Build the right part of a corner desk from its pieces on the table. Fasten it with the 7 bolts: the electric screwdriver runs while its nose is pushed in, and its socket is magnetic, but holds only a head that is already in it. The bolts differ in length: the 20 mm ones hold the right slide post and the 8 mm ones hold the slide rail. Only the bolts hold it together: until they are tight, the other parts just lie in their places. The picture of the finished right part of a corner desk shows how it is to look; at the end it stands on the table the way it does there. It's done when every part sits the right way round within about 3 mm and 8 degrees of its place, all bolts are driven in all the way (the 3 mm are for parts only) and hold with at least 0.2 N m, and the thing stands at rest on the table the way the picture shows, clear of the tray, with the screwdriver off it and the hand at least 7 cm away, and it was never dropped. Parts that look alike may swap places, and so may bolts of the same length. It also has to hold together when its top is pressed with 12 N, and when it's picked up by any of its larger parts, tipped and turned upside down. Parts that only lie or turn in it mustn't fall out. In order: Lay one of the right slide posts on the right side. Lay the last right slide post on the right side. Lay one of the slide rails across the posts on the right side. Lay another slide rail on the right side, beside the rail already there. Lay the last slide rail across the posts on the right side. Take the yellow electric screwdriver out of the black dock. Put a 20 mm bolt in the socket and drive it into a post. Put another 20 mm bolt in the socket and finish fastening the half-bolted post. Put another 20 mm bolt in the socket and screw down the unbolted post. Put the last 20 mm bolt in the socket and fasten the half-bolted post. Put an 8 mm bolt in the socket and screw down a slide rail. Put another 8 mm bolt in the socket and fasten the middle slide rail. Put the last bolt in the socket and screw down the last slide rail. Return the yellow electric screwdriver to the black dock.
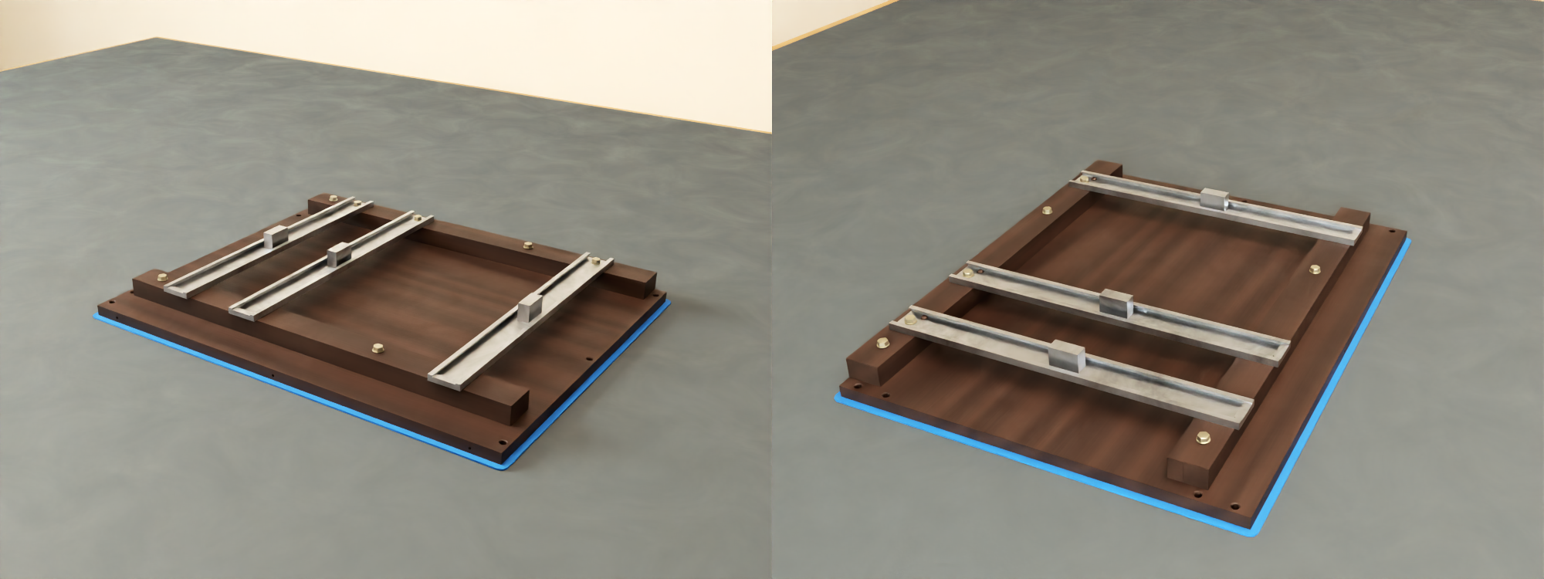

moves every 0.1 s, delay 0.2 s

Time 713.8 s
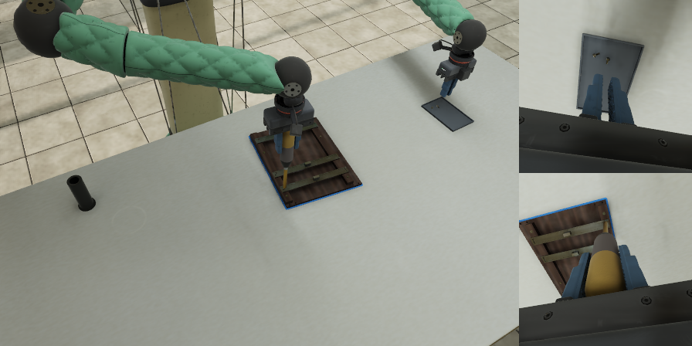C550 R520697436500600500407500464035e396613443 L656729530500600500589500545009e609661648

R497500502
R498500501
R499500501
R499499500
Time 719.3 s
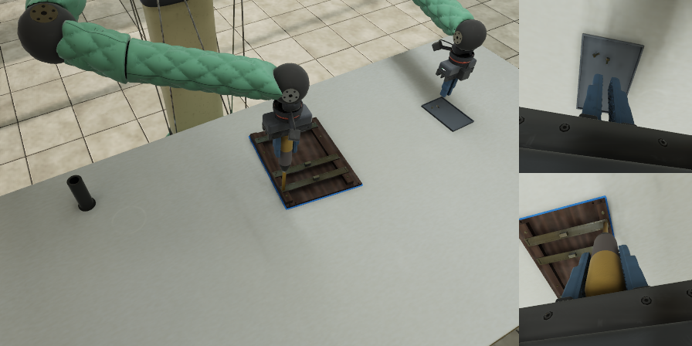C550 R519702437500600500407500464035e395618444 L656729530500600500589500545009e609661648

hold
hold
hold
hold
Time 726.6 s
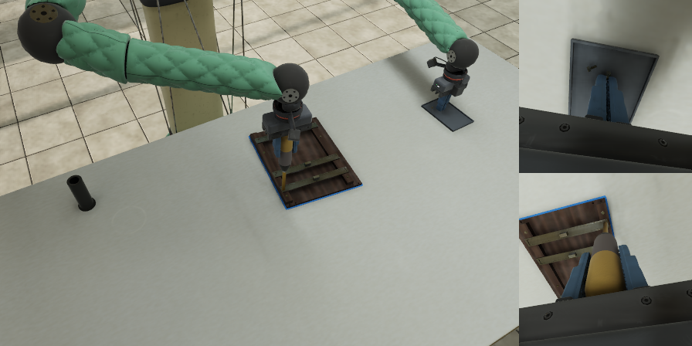C550 R519702437500600500407500464035e396618444 L657744529501600499589500545001e605666644

hold
L499500501500500500508
hold
hold
L499500501500500500508
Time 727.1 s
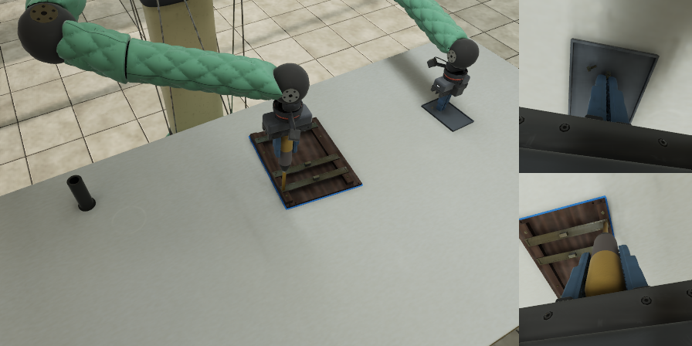C550 R519702437500600500407500464035e396618444 L657744529500600499589500545002e605666644

hold
hold
hold
hold
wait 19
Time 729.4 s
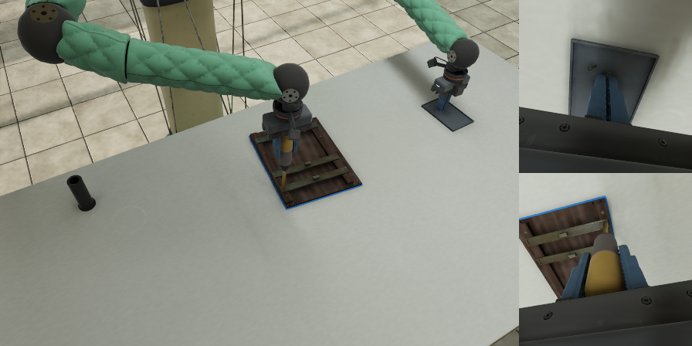C550 R519702437500600500407500464035e396618444 L657744529500600499589500545002e605667644

hold
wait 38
R498502501 L499499501
R499500501 L498495501
R499496501 L497489500
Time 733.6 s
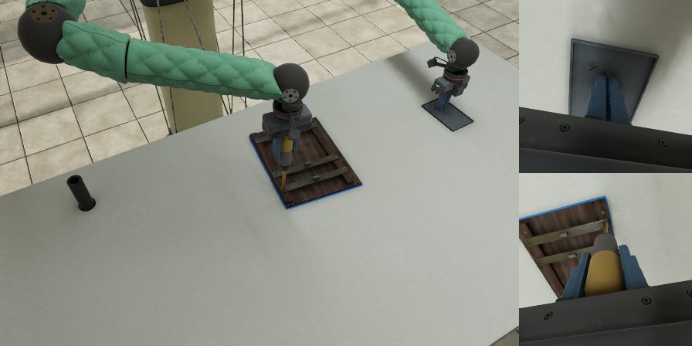C550 R519702437500600500407500464035e396618444 L657744529500600499589500545002e605667644

R500492502 L491478497499497502500
R501490504 L483469494498493506500
R506482509 L472469491497486513500
R513473516 L464472488497479519500
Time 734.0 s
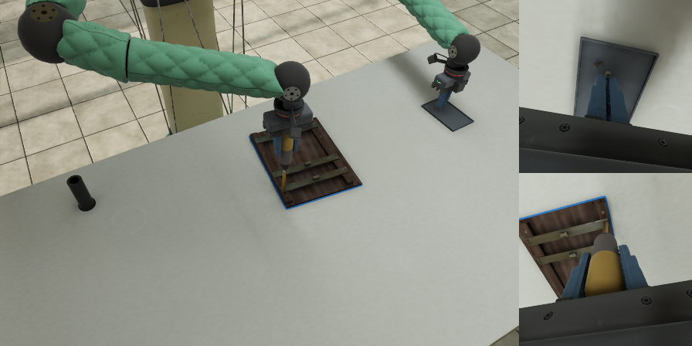C550 R520701438499600499407499464035e396617444 L654739528498600499588502548002e606666645

R521470522 L460477487498475523500
R528471526 L462482488500475524500e487517484
R533472530 L462486487501476526500
R534474531 L463486486503477526500
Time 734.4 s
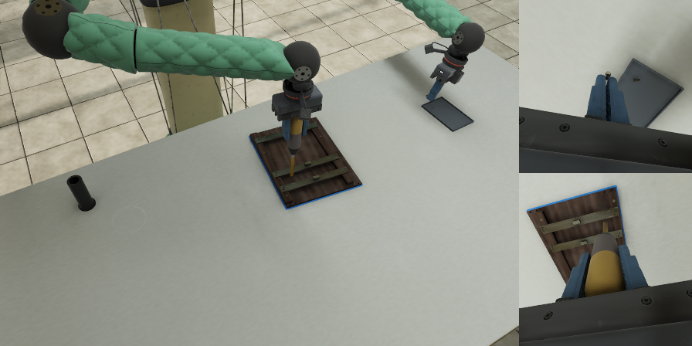C550 R528689446500600500407500464035e403613443 L638727523468594489560529575002e602671644

R534477532 L460487487505478527500
R534480532 L459487487507479527500
R535482533 L459488487509481528500
R534482533 L461489488510483528500
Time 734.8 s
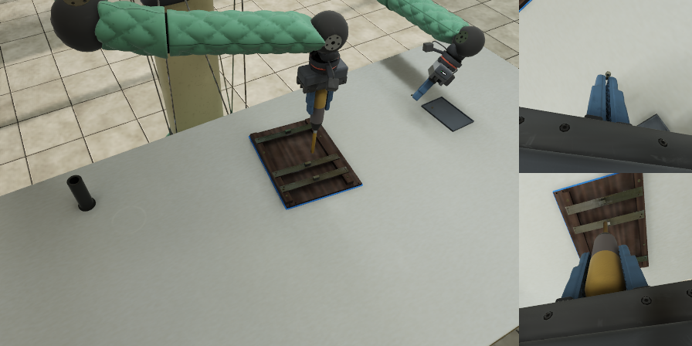C550 R542681458500600500407500464035e414611444 L624723517443580480524539589002e597677641

R535482534 L461491488512484528500
R534483534 L462492488513485528500
R534485533 L464492488513488527500
R534487533 L467493489512490526500
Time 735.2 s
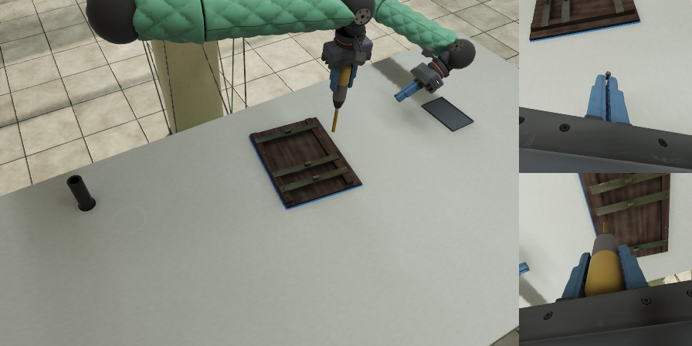C550 R559674474500600500407500464035e435608449 L606719511418551472482522596002e585689635

R536487534 L472495491510493520500
R536488533 L479497494506497512500
R537488535 L488498496503499506500
R536489535 L495498499
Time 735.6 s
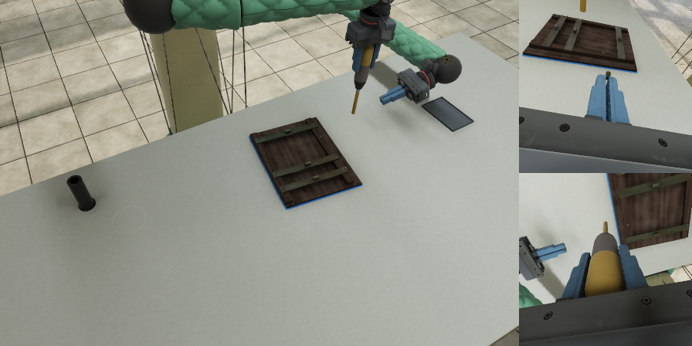C550 R575670488500600500407500464035e452606457 L595717507409529469468501595002e577695632

R534491533
R530495529
R523498522
R514501514
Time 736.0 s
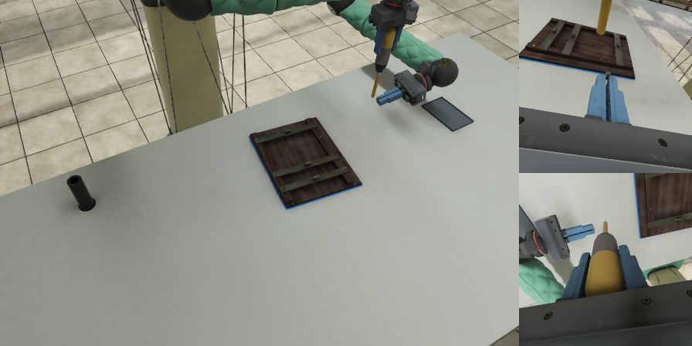C550 R590667502500600500407500464035e468605466 L594717506409528469468500595002e576696631

R505500506
R500499502
hold
hold
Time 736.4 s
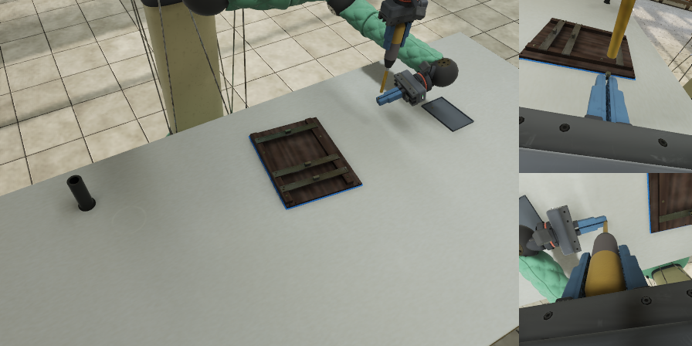C550 R594668506500600500407500464035e472606469 L594717506409528469468500595002e576696631

R499497501499500500500
hold
hold
hold
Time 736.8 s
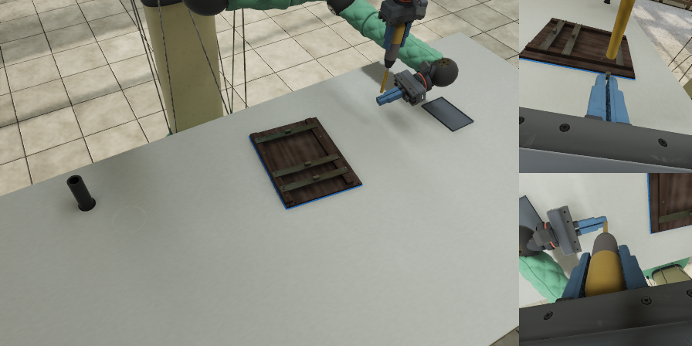C550 R594668506500600499407500464035e473605470 L594717506409528469468500595002e576696631

hold
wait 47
R498499501
R497504502
R496508502
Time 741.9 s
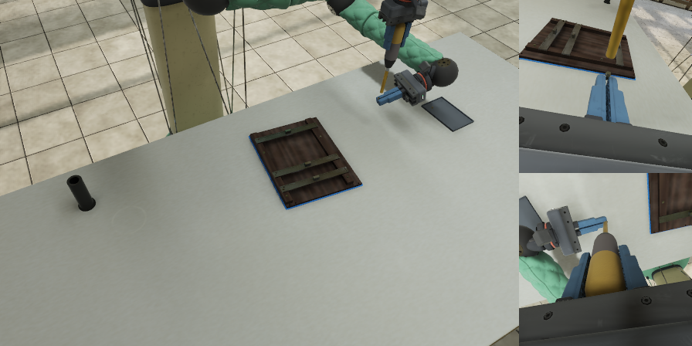C550 R594668506500600499407500464035e473605470 L594717506409528469468500595002e576696631

R496509502
R497506501
hold
R498498501
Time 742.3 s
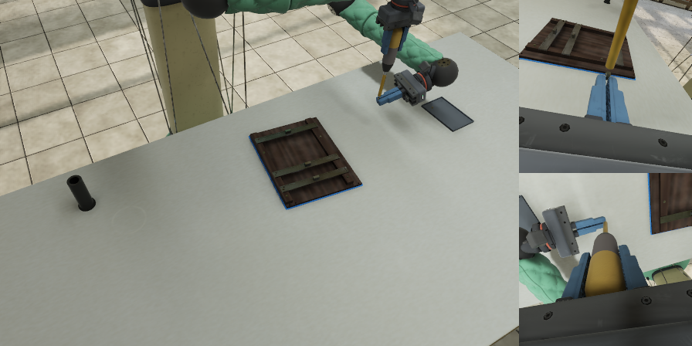C550 R593672506500600499407500464035e472607470 L594717506409528469468500595002e576696631

hold
hold
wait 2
L499498500
hold
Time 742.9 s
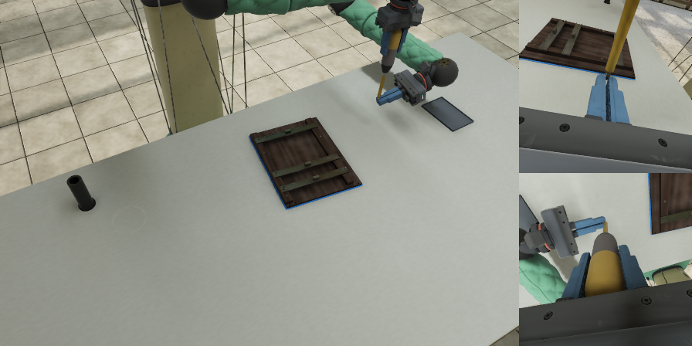C550 R593673506500600499407500464035e472608470 L594717506409528469468500595002e576696631

hold
hold
L499498501
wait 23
R499498500
R499499500
R498500501
hold
R498498501
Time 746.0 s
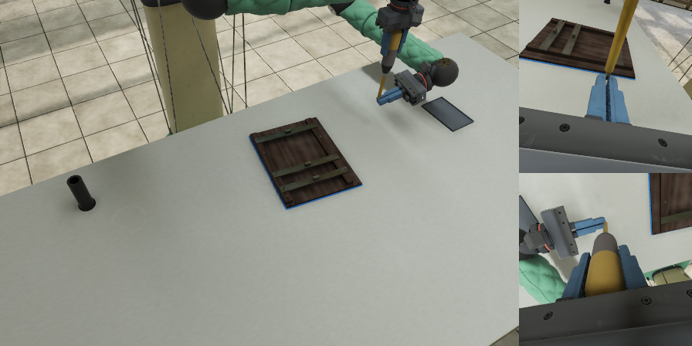C550 R593674506500600499407500464035e472608470 L594717506409528469468500595002e576696631

R498499501
R498500501
R499501501 L498497500
R499502501
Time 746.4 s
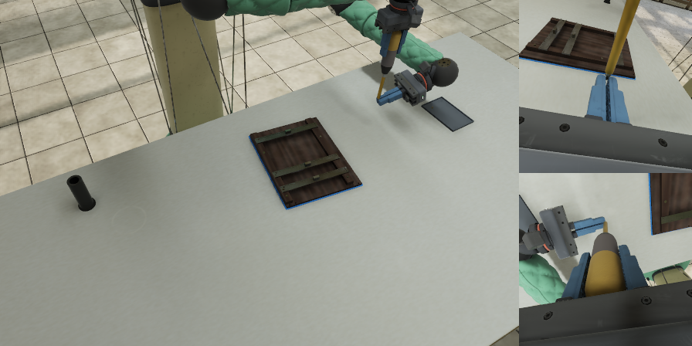C550 R593674507500600499407500464035e472608470 L594717506409528469468500595002e576696631

R499502501 L499496501499500500508
R498502501 L499497501498500503500
R497502501 L498497500497500508500
L497497500496500512500e497501486
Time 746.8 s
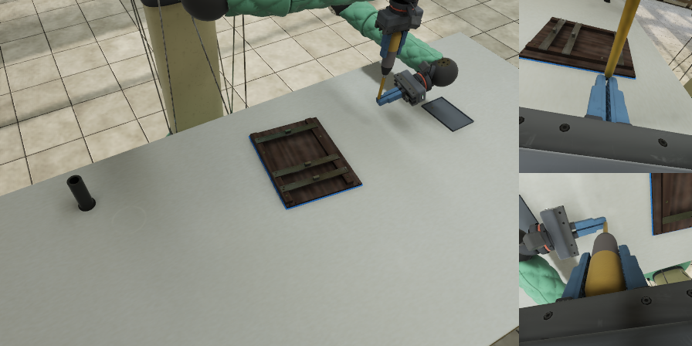C550 R594675507500600499407500464035e472609470 L594717506409527469468500595002e576696631

R497501500 L497496500496500513500e503497489
R498502500 L498495500496500512500
R499502500 L498496500496500512500
L498497500497500509500
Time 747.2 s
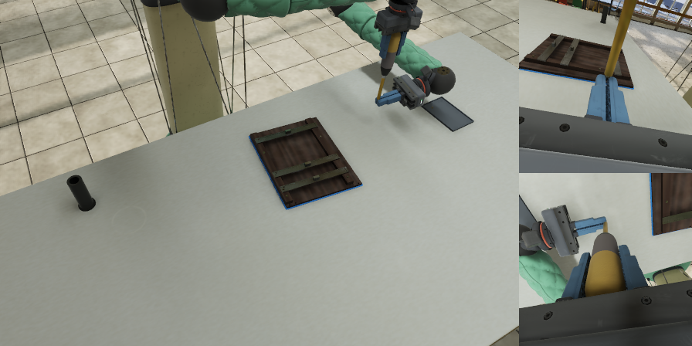C550 R593676507501600499407500464035e472609470 L593717506406512468468500595002e575697630

R498501501 L498496501498500505500
R497500502
R497499501
R497498501
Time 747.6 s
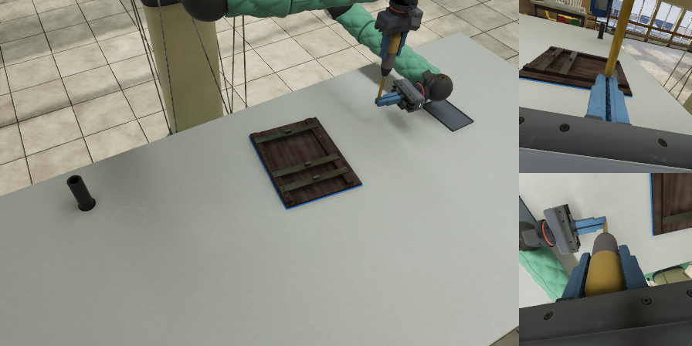C550 R593676507500600499407500464035e472609470 L593717506405501468468501595002e572698628

R498498500
L499497500
hold
hold
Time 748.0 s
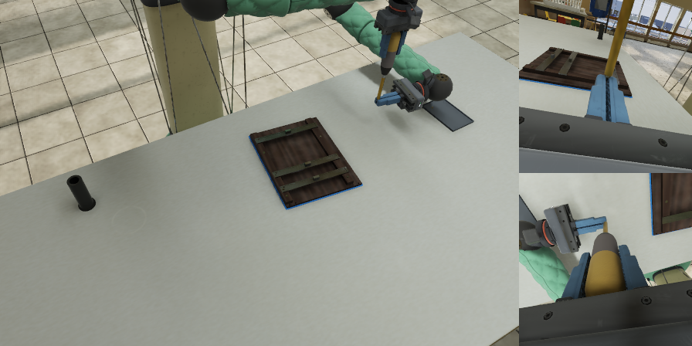C550 R593675507500600499407500464035e472609470 L593717506405501468468501595002e572698627

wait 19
R498498501
R498496501
R498497500
R498499500
